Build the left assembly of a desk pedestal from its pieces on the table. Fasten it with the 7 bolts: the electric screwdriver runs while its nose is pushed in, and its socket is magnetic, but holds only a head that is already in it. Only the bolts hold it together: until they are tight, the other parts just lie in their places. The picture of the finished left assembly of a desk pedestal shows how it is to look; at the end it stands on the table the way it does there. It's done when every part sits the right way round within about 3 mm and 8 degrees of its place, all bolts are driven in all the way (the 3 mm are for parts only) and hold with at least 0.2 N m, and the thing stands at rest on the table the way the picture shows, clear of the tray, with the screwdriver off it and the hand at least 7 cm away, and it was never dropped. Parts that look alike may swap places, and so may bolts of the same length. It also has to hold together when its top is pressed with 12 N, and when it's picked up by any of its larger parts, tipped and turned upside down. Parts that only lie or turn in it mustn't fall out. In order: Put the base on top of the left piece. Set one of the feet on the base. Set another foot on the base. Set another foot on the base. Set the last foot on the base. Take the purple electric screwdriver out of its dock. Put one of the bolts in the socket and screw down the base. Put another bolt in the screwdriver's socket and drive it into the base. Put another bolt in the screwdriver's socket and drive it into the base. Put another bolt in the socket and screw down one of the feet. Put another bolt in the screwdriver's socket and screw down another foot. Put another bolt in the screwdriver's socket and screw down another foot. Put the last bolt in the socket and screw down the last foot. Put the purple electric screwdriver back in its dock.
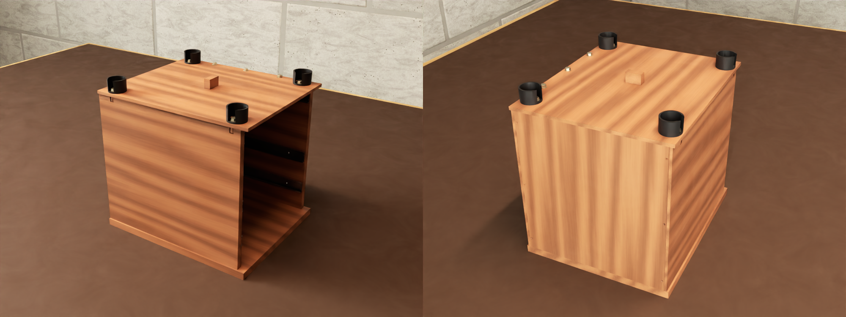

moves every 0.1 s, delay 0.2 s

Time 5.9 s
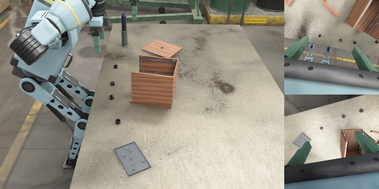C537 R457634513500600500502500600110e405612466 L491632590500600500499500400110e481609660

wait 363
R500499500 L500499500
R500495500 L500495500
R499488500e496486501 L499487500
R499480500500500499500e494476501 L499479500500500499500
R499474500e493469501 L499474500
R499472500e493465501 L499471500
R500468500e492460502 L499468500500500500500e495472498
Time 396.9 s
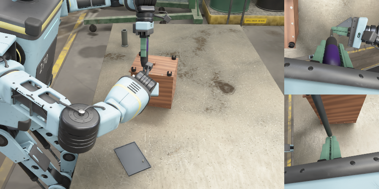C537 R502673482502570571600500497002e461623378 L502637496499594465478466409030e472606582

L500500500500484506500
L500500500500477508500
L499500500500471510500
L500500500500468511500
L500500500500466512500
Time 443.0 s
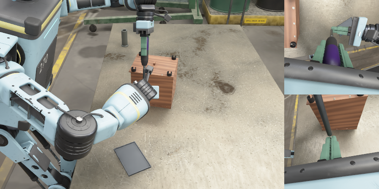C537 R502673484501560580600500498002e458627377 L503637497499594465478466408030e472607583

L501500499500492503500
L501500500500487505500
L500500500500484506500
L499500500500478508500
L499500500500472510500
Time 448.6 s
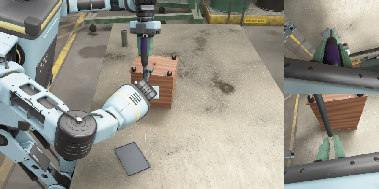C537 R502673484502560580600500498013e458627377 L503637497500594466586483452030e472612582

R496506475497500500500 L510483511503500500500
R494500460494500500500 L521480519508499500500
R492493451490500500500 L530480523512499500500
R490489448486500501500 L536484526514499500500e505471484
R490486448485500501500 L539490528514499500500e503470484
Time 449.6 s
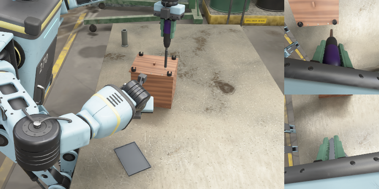C537 R495668445502582558600499498013e442613357 L527627517499600495587498451030e475592571

R490483446485500501500 L500507501
R490483446485500501500 L499502500
R490482446485500501500
R489482446485499500500
R489482446486499500500e478491491
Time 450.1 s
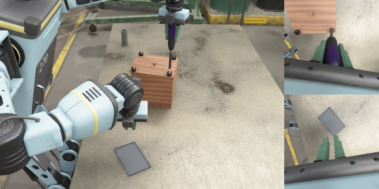C537 R490659415501594533600500497013e429606349 L531632520500600500588500452030e475594570

R490482447487500501500
R490482449487500501500
R491482453489500500500
R493487463492500501500 L500500500
R496492476495500501500
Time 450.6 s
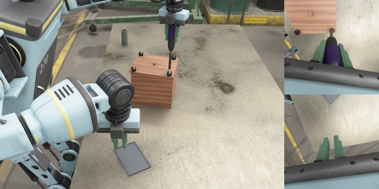C537 R484649387501600509600499498013e417602344 L531632520500600500588500452030e475594570

R499496489497500500500
hold
hold
hold
hold
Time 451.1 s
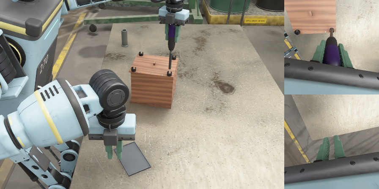C537 R482645375500600500600500498013e413602343 L531632520500600500588500452030e475594570

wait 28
L500500499
L500502499
L500505499
L500508500
L500507500
L500505500
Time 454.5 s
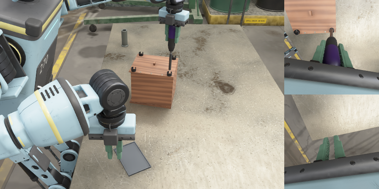C537 R482645375500600500600500498013e413602343 L531633519500600500588500452030e476595570

L500502500
L500501500
L500500501
L500500502
L499500501
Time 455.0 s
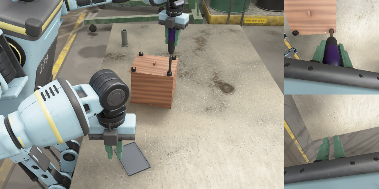C537 R482645375500600500600500498013e413602343 L531636519500600500588500452030e476596570

L498501500
L498500499
L500500498
hold
L501500499
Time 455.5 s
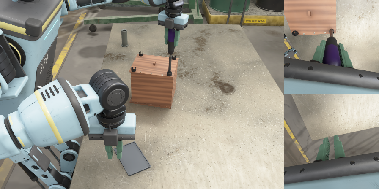C537 R482645375500600500600500498013e413602343 L531637519501600500588499452030e475597571

L501500501
hold
L500500501
L499500501
L499501500
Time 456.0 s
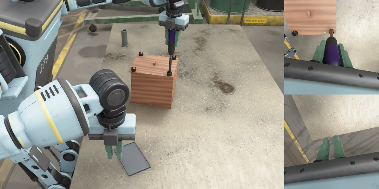C537 R482645375500600500600500498013e413602343 L531637519500600500588500452030e476597571

hold
hold
hold
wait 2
Le500505498
hold
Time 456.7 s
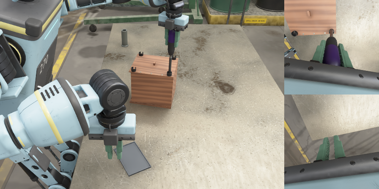C537 R482645375500600500600500498013e413602343 L531638519500600500588500452030e476597571

hold
hold
hold
hold
hold
hold
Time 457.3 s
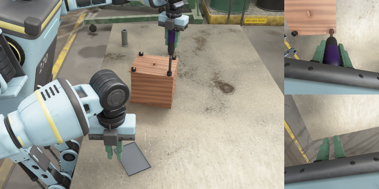C537 R482645375500600500600500498013e413602343 L531638519500600500588500452030e476599571

L500499500501500500500
hold
hold
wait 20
L499501500
L499503500
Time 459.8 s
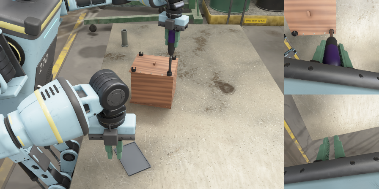C537 R482645375500600500600500498013e413602343 L531638519500600500588500452030e476598570

L500506501
R500500500 L500507501
hold
L500505501
hold
